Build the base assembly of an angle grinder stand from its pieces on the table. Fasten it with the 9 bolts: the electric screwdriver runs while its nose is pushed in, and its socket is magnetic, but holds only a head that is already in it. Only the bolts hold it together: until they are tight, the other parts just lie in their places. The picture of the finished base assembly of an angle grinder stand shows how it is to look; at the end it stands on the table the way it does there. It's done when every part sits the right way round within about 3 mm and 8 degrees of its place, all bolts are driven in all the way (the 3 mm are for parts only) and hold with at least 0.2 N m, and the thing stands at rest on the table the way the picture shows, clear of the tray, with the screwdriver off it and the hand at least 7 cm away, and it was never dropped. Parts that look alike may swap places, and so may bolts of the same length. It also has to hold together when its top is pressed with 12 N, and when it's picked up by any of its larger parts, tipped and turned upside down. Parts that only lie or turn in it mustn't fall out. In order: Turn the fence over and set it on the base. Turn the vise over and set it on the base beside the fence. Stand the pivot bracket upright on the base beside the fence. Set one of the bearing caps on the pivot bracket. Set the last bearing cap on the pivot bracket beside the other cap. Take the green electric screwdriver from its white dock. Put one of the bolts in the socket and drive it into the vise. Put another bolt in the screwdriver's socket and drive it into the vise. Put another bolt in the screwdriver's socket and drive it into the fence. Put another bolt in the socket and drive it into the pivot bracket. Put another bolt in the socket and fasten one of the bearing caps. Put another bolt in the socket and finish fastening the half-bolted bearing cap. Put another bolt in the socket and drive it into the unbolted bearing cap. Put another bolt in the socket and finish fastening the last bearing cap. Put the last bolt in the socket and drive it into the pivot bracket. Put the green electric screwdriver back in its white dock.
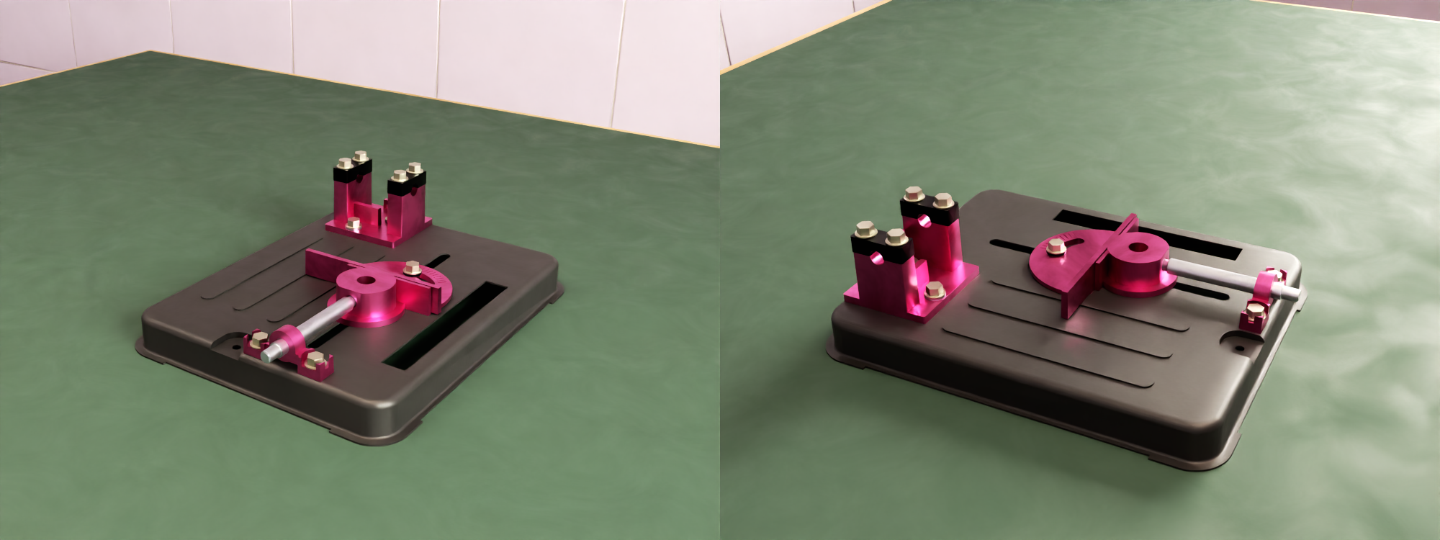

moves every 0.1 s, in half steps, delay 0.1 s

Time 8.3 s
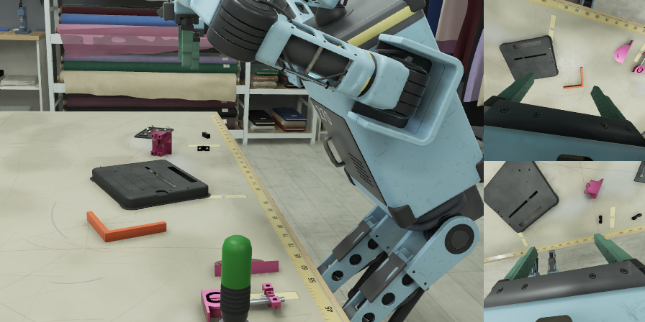C516 R468552653500600500483500599110e521493708 L471539564500600501517501401110e501515500

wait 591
R499500504
R498498512500502502500
R499496520500506502500
R500496528500508502500e518504513
R499498534500508502500
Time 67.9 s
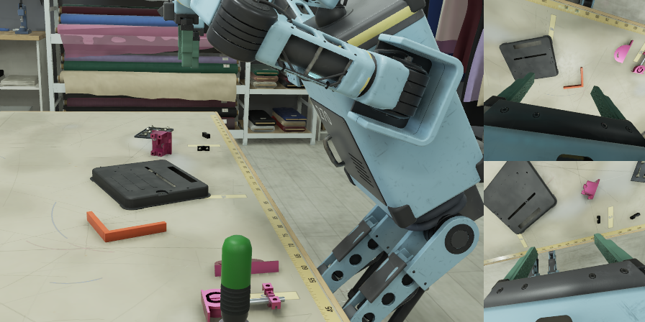C516 R468552656499600500486500599110e523494710 L471539564500600501517501401110e501515500

R498496540499510504500e526510518
R499498546499512504500
R501498551499512504500e531516525
R502502555497512504500
R504504557497512504500e534526527
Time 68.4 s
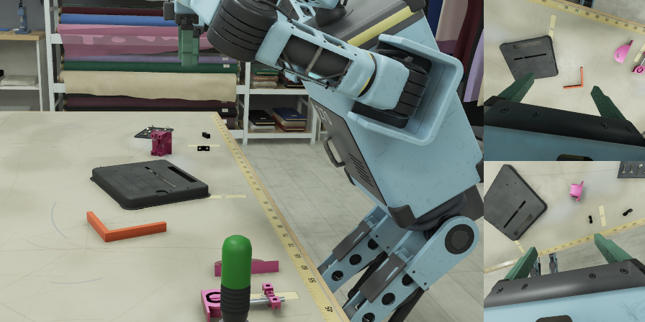C516 R468551669496600499496501600110e530497716 L471539564500600501517501401110e501515500

R506510557498514502500
R506512555496514501500e531532527
R508518554494512501500
R509522550494510501500e527544526
R508530544494510499500
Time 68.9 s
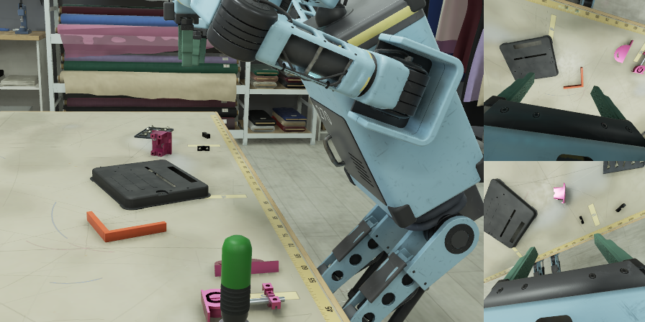C516 R469555684493600494508506600110e539507724 L471539564500600501517501401110e501515500

R507532537494508499500
R504536529494504499500e509556522
R501538520494502497500e499560518
R498540512494500497500e494558513
R497542506494498497500e490558511
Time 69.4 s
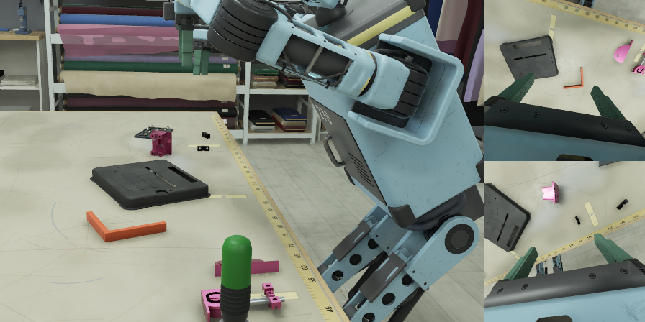C516 R470564692494599489513512598110e542522730 L471540564500600501517501401110e501515500

R494540497494496497500e483556508
R490538488497494495500e475550503
R486536484499492496500
R485532480500490498500
R481526475502490500500
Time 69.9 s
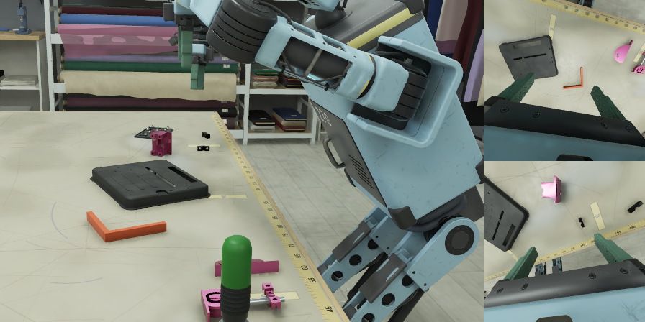C516 R468575690498599485508515599110e537536731 L471539564500600501517501402110e501516500

R482524471502488498500e459536492
R480520471504488499500e459522488
R480514473506488501500e461512488 Le500502500
R482514471506488499500
R480498471508486501500e458506486
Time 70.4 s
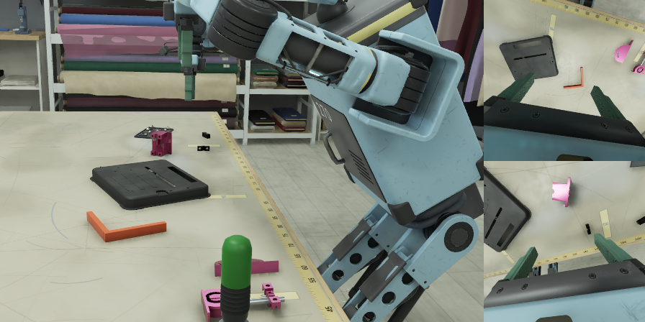C516 R463582683502599488498512599110e527544729 L471540564500600501517501401110e501514500

R480492473508488503500
R483502477508490501500e469496488
R484502482508490501500
R486498484506490503500
R490498486506492503500e481494491
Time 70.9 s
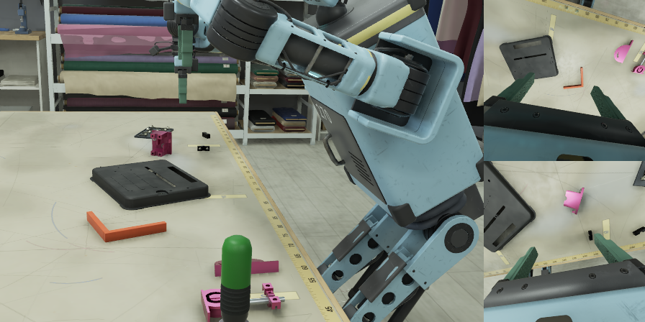C516 R458581676501600495486505599110e517545725 L471539564500600501517501401110e501515500

R492496489506496501500
R495498491504496501500
R497500495
R498500498
hold
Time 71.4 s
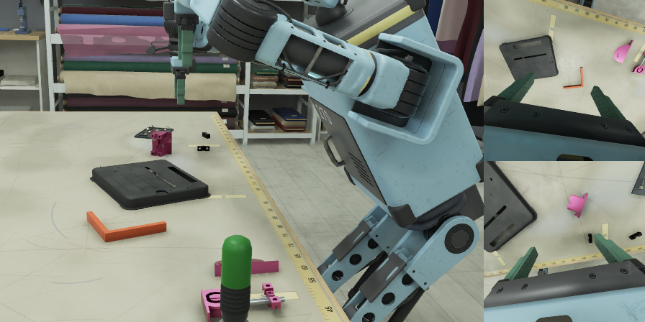C516 R456580674500600499482501598110e514545723 L471539564500600501517501401110e501515500

R500500500502500500500
R500500500
hold
hold
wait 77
L505506493500496500500e508494489
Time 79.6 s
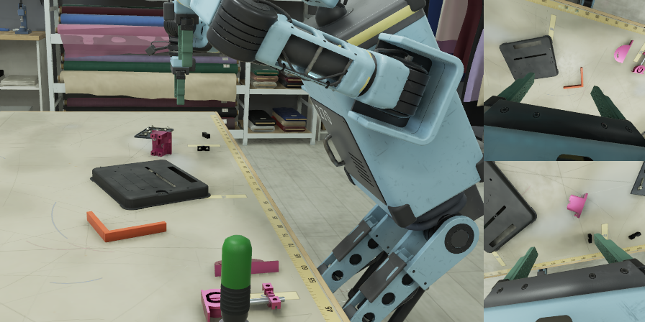C516 R456580674500600500482500598110e513545723 L471539564500600501517501401110e501515500

Re502494502 L510516483500488500500e516486474
L519530466500478500500e525482453
L525542453500470500500e535480438
L529554440500462500500
L530556432498456498500e537516427
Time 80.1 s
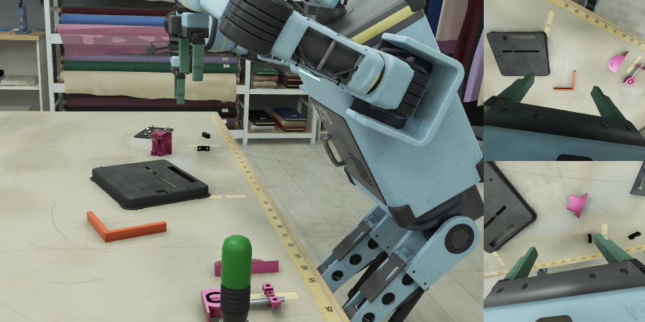C516 R456580674500600500482500598110e513543723 L476547556499600500535500406110e507512491

L528558429498452498500
L528560431498452500500
L528562431498454500500
L530560432498454500497
L530562432498454500500e549528440
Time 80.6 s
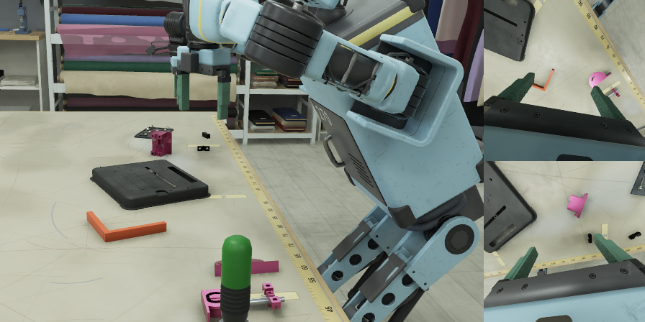C516 R456580674500600500482500598110e513544723 L484564537500600499572499431110e517518472

L530562432498454500500
L530564432498454500500
L530566430498454500500
L530560430498454500500
L532558430498454500500
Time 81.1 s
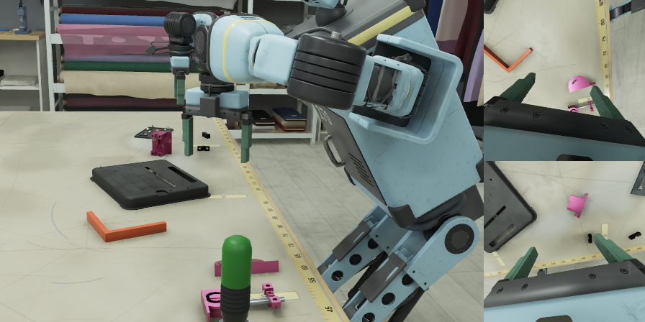C516 R456580674500600500482500598110e513543723 L492581518501600497595498469107e532528456

L532558430498454502500e570528462
L533562428498454502500
L530564432498456500500
L527564437498462500500
L519560454498472502500
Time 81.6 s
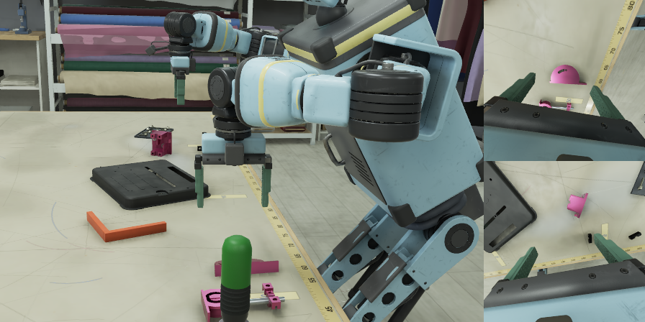C516 R456580674500600500482500598110e514543723 L501598500502600497599498512107e551537446

L514556470498480502500
L506542485
L503528494500498500500
L500514498
hold
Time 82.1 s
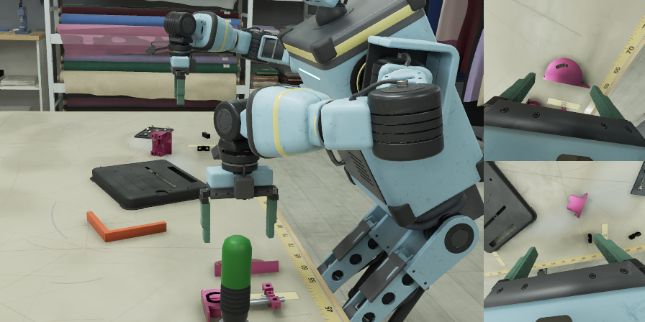C516 R456580674500600500482500598110e514543723 L503610494502600496597499524107e559542444

hold
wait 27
L500506500
L500514500
L500528498
L502542498498500502500
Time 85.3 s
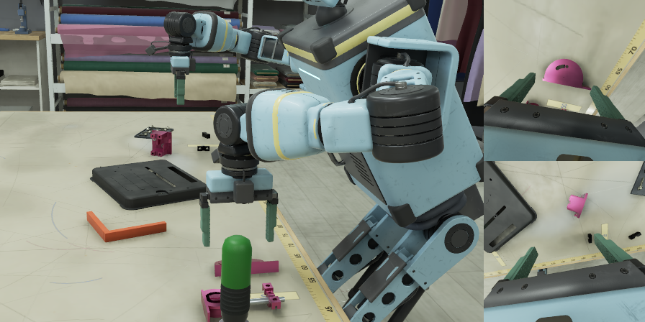C516 R456580674500600500482500598110e514543723 L503612494502600496597499524107e558543444

L502546498
L502542498e494506501
L502532500
L500518500
L500510500
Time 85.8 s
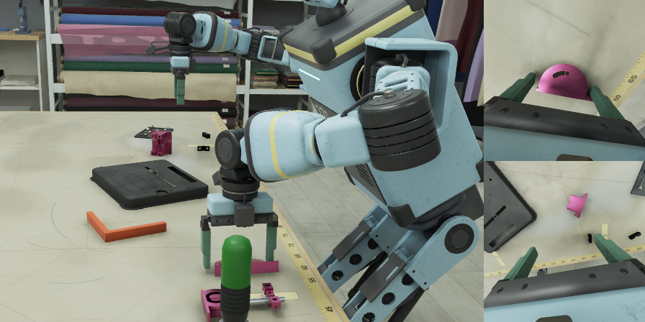C516 R456580674500600500482500598110e513543723 L504623493501600495597500524107e557545445

hold
hold
L500500500500500500460
L500500500500500500460
L500500500500500500460
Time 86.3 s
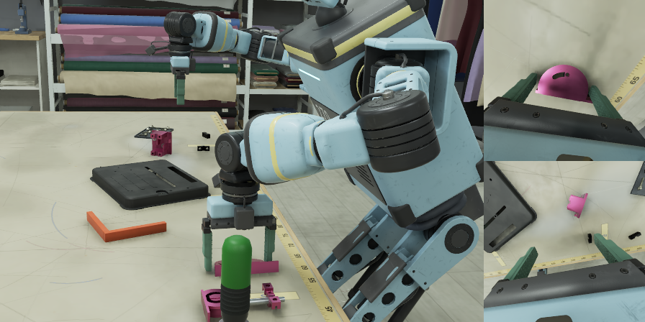C516 R456580674500600500482500598110e513543723 L504623493501600495597500524094e556546445

L500500500500500500460
L500500500500500500490
L500500500500500500490
L500500500500500500490
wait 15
R500500498498500500496
R501498490496498501500 L500496498
R505498480492498501487 L500492498
R509496463486496502500 L502482502502498500500
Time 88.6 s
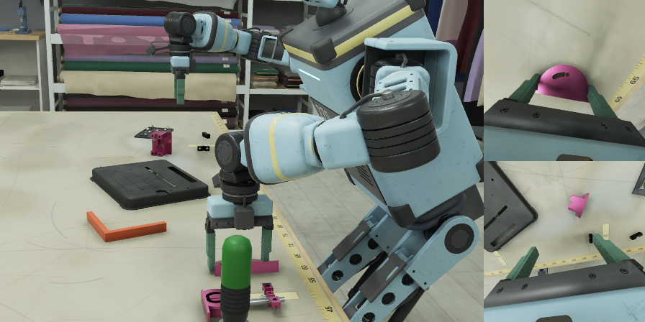C516 R456580673499600498482502598106e514543723 L504623493501600495597500524090e557546445

R514494443477492503487 L501472508504494501500
R520490430471490504500 L495464518510486501500
R521486422467490503488 L490464527516478500500
R522484416465490505500 L487468536520470501500
R523480412463488505487 L486474544524464499500
